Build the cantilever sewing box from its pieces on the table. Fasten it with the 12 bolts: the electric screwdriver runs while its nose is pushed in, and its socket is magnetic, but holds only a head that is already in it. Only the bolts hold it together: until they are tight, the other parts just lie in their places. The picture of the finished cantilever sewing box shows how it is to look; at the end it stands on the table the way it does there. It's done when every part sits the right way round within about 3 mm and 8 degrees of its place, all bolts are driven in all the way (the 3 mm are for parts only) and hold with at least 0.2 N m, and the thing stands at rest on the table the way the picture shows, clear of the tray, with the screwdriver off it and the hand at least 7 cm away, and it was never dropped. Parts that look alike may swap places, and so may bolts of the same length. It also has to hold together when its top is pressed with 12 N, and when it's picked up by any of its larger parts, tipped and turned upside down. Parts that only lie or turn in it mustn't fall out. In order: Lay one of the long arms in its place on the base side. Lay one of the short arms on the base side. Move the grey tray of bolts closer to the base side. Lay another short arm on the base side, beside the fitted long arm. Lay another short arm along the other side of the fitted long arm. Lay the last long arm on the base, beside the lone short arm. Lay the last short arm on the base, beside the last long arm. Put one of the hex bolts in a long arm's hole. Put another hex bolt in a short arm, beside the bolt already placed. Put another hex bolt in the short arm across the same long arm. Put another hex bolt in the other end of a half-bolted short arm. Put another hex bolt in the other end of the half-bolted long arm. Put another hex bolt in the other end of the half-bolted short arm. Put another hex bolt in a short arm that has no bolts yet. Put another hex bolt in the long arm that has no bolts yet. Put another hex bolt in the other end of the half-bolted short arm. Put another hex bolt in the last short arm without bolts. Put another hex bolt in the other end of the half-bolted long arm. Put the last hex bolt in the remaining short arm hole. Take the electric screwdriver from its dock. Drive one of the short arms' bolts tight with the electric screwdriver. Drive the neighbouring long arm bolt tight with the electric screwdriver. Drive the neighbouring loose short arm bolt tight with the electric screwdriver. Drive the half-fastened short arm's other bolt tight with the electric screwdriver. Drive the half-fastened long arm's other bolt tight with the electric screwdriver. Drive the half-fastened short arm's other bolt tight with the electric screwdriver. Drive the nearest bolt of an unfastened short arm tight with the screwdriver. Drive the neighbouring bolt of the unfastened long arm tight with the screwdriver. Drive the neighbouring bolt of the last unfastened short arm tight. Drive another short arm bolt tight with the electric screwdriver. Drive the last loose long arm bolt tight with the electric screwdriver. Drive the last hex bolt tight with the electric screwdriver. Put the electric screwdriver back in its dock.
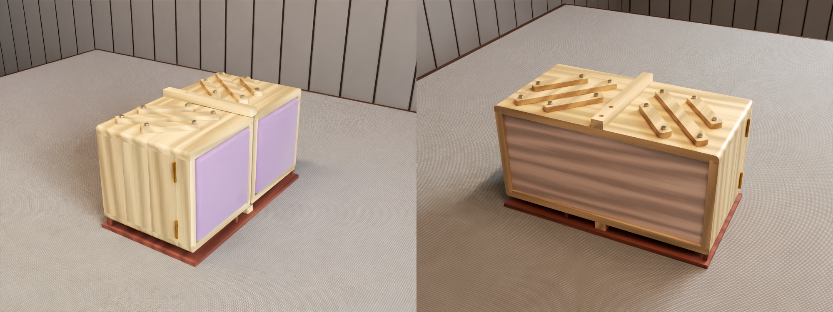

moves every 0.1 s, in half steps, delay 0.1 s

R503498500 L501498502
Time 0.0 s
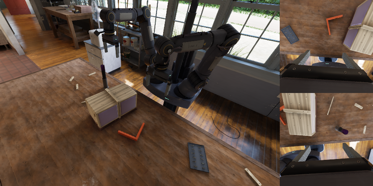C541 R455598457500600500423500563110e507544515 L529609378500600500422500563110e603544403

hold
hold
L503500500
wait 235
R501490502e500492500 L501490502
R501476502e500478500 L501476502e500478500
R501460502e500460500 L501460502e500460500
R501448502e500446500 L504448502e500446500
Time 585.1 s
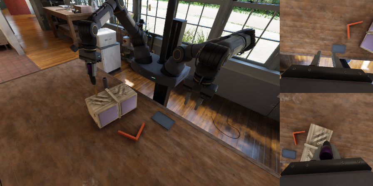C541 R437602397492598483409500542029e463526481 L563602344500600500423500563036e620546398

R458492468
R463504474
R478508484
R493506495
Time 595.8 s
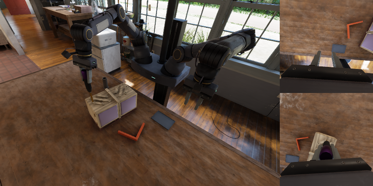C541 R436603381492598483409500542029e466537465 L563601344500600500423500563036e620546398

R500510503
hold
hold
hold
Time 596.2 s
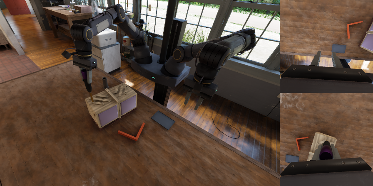C541 R436603381492598483409500542029e466538465 L563601344500600500423500563036e620546398

R500510503
hold
hold
R500510503
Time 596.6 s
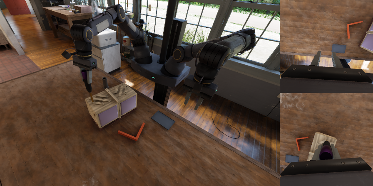C541 R436603381492598483409500542029e466538465 L563601344500600500423500563036e620546398

hold
hold
R500510503
hold
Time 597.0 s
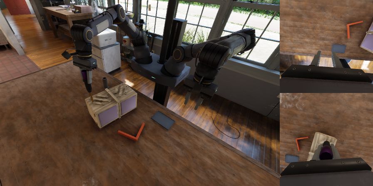C541 R436604381492598483409500542029e466538465 L563601344500600500423500563036e620546398

hold
R500510503
hold
hold
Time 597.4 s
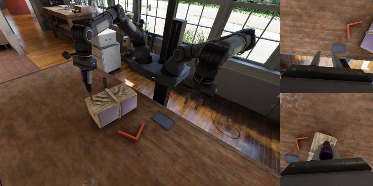C541 R436604381492598483409500542029e466538465 L563601344500600500423500563036e620546398

R500510503
hold
hold
R500510503
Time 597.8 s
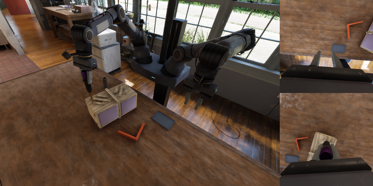C541 R436604381492598483409500542029e466538465 L563601344500600500423500563036e620546398

hold
hold
R500510503
hold
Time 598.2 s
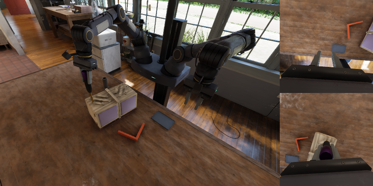C541 R436604381492598483409500542029e466538465 L563601344500600500423500563036e620546398

hold
hold
R500510503
hold
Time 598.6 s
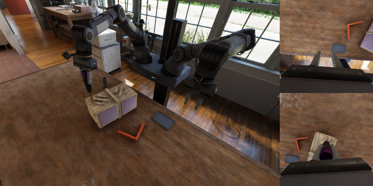C541 R436604381492598483409500542029e466538465 L563601344500600500423500563036e620546398

hold
hold
R500510503
hold
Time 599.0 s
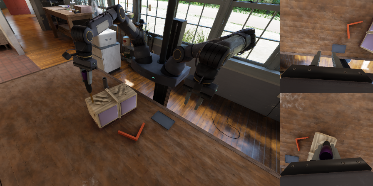C541 R436604381492598483409500542029e466538465 L563601344500600500423500563036e620546398

hold
hold
hold
hold
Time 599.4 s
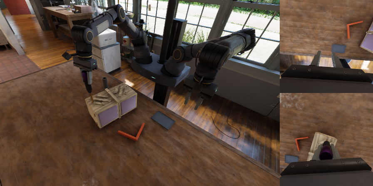C541 R436604381492598483409500542029e466538465 L563601344500600500423500563036e620546398

hold
R500510503
hold
hold
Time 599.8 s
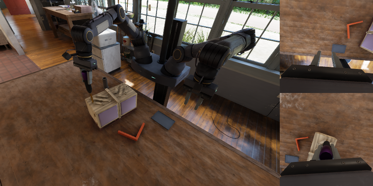C541 R436604381492598483409500542029e466538465 L563601344500600500423500563036e620546398

hold
hold
hold
R500504503
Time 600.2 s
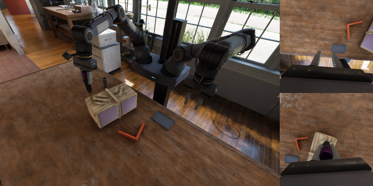C541 R436605381492598483409500542029e466538465 L563601344500600500423500563036e620546398

R498492504
R501482504
R510472502
R527464500
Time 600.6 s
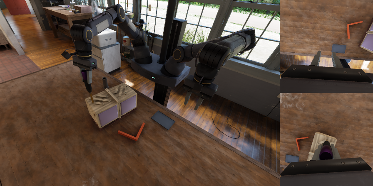C541 R436603381492598483409500542029e466537465 L563602344500600500423500563036e620546398

R548474497
R560490495
R560496495
R547500499e526490496
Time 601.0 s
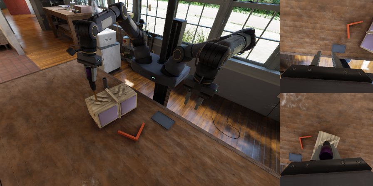C541 R445599380492598483409500542029e470535466 L563601344500600500423500563036e620545398

R527506500
R514510501
hold
hold
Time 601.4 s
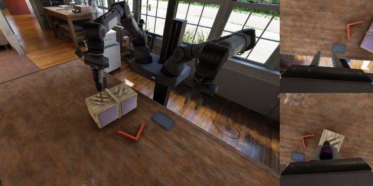C541 R451601379492598483409500543029e474533465 L563601344500600500423500563036e620545398

hold
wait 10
R500502506
R500506506
R500508506
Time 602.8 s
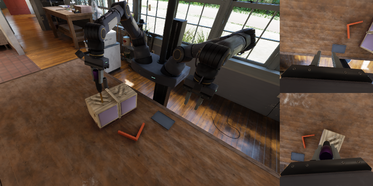C541 R451601379492598483409500542029e473533465 L563601344500600500423500563036e620545398

R501510504
R501512504
R500510503
hold
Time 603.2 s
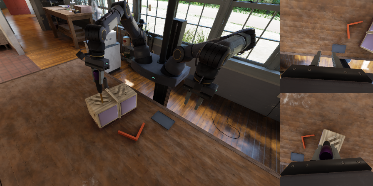C541 R452602379492598483409500542029e473533465 L563601344500600500423500563036e620545398

R500510503
hold
hold
hold
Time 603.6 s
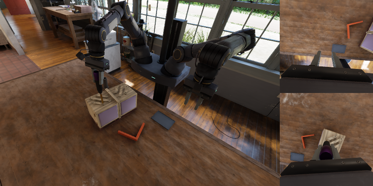C541 R452603379492598483409500542029e473533465 L563601344500600500423500563036e620546398

R500508503
hold
R500510503
hold
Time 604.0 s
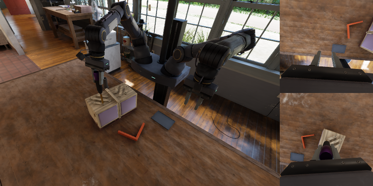C541 R452603379492598483409500542029e473533465 L563601344500600500423500563036e620546398

hold
hold
R500508503
R500510503
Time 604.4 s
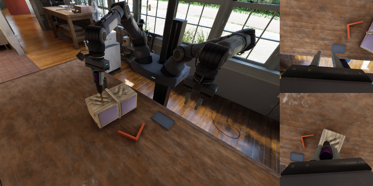C541 R452603379492598483409500542029e473533465 L563601344500600500423500563036e620546398

hold
hold
hold
hold
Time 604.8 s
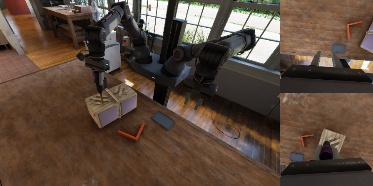C541 R452603379492598483409500542029e473533465 L563601344500600500423500563036e620546398

R498510504
hold
hold
R500508503
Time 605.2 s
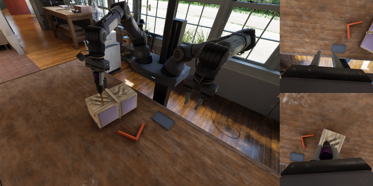C541 R451604379492598483409500542029e473533465 L563601344500600500423500563036e620546398

hold
R500510503
hold
hold
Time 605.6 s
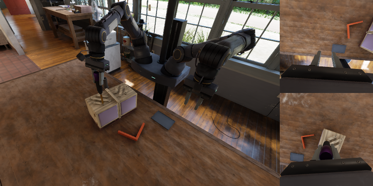C541 R452604379492598483409500542029e473533465 L563601344500600500423500563036e620546398

hold
hold
R500510503
hold
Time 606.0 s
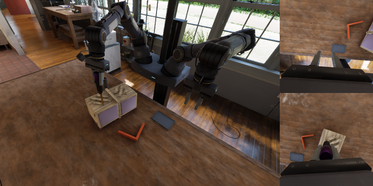C541 R452604379492598483409500542029e473534465 L563601344500600500423500563036e620546398

hold
hold
hold
R498510504
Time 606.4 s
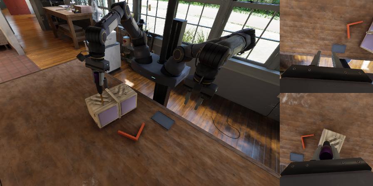C541 R452604379492598483409500542029e473534465 L563601344500600500423500563036e620546398

hold
hold
R500510503
hold
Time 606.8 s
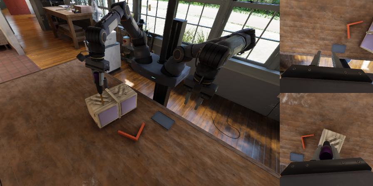C541 R451604379492598483409500542029e473534465 L563601344500600500423500563036e620546398

hold
hold
hold
hold
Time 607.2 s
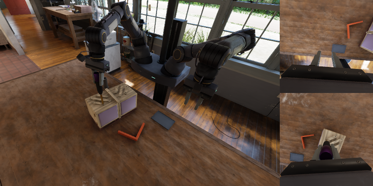C541 R452604379492598483409500542029e473534465 L563601344500600500423500563036e620546398

R500510503
hold
hold
hold
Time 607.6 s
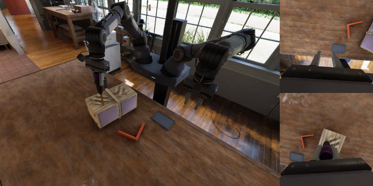C541 R452605379492598483409500542030e473534465 L563601344500600500423500563036e620546398

hold
hold
hold
hold
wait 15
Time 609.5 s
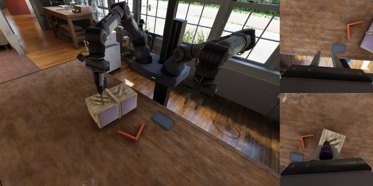C541 R452605379492598483409500542030e473534465 L563601344500600500423500563036e620546398

hold
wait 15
R498500504
R500484506
R505472509
